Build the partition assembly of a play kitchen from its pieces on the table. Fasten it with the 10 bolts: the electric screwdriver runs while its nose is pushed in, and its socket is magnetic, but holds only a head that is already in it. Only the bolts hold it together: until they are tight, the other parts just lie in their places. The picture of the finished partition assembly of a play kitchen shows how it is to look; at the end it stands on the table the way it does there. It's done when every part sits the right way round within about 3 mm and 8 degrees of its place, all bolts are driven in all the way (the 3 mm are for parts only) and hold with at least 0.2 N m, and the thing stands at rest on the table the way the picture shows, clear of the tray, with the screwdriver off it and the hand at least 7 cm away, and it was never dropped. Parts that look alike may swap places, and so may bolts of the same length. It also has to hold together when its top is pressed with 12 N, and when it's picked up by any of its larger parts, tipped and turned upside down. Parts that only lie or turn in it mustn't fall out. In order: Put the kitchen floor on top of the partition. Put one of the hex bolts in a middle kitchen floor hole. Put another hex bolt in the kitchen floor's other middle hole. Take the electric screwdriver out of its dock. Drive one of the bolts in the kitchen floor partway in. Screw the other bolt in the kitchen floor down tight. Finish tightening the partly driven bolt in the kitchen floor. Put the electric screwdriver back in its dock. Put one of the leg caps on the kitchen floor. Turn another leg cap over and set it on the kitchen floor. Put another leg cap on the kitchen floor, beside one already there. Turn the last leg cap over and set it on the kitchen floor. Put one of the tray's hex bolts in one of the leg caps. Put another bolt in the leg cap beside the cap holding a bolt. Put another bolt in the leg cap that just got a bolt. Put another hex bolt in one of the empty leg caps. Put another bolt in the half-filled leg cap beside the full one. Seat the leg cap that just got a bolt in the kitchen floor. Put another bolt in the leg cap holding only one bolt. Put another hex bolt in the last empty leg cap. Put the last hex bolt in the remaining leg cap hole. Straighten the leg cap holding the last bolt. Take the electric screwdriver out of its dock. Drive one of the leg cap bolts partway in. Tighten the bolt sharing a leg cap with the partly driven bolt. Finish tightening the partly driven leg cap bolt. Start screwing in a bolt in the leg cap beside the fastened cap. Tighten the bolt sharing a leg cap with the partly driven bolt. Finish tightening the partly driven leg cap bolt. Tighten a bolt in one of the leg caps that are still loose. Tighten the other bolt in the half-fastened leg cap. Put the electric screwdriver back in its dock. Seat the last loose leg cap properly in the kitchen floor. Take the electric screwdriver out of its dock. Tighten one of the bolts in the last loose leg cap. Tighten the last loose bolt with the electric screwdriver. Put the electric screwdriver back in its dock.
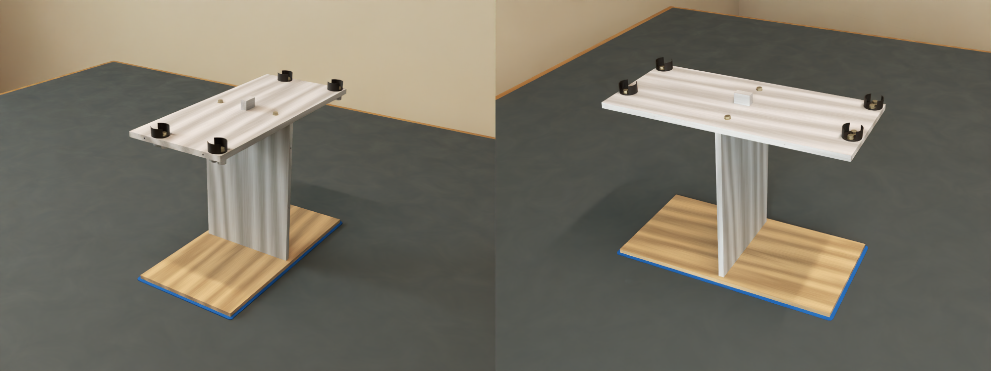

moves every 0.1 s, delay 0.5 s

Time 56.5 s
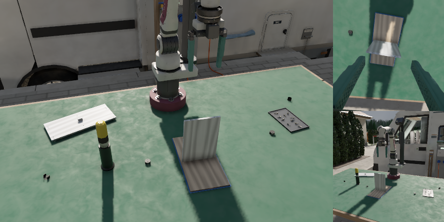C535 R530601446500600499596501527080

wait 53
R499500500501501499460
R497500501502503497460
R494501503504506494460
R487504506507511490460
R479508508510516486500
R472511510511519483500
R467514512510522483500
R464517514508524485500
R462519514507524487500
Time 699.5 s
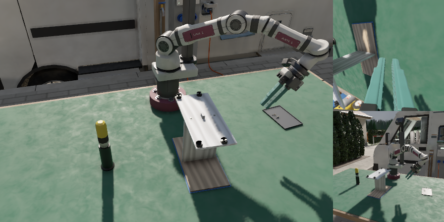C535 R590649466442581489582557490011

R530522528492532484500
R528523524493533484500
R524523519495532484500
R521523516496531484500
R516523511497527486500
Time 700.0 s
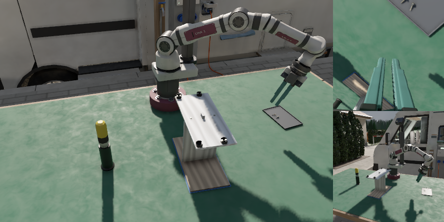C535 R608660485463593497571527435011

R510524507498521488500
R505523503499514492500
R502521501499507495500
R501517500500503498500
R500511500500501499500
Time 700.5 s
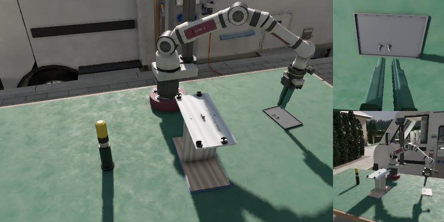C535 R621674497491600501522503403011

R500506500
hold
hold
R500500500
hold
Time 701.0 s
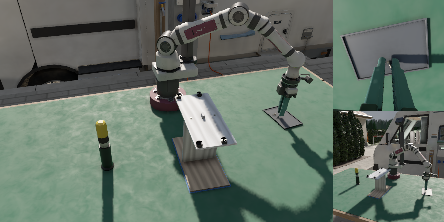C535 R622683498499600501509501400011

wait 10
R500503500
R500506500500499500500
R500506500
R500504500
R500503500
hold
hold
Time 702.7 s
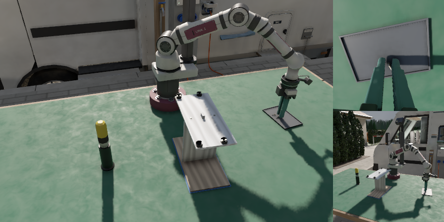C535 R622685498499600501509501400011

hold
hold
hold
hold
hold
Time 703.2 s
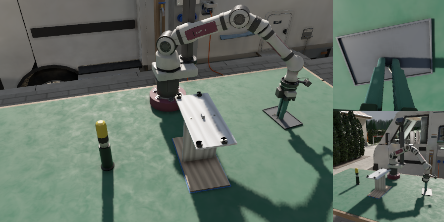C535 R622687498499600501510501400011

hold
hold
hold
hold
hold
R500500500500500500489
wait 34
R500498500
R500494500
R499489499
R497483497
R493476493502500499500
R487472488503500497500
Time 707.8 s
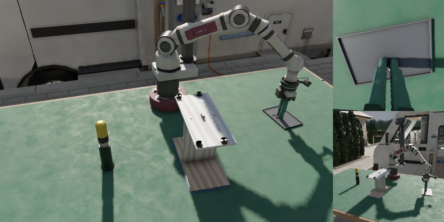C535 R622686498499600501510501400006

R482469483505501496500
R478466480506502495500
R474467478507503493500
R470469476507504492500
R469471474506505492500
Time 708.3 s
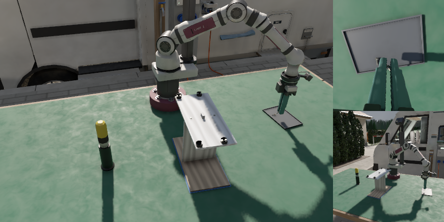C535 R620677496501600502510502400006

R469471472506506491500
R469472470506508491500
R469473470505509491500
R469475469505511490500
R468476467505512490500
